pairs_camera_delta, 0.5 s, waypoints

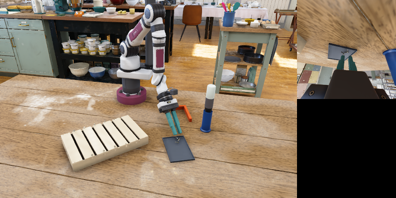R 121 138 966, 31 92 -23, 90 -21 37, 12. Camera 1376, 0 -88 -47

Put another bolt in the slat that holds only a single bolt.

position x=+0 y=+19 z=+10 rotation rx=+0.3 ry=-1.5 rz=-0.1
